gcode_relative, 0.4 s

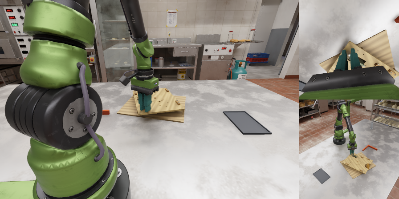R 312 -117 51, 0 0 -100, 59 81 0, 14. Camera -174 -122 314, 90 -2 -43, -3 -100 -1

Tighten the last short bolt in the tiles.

G91 G1 X-1.6 Y-3.9 Z-0.6 A0.0 B-0.1 C15.8 S14.1
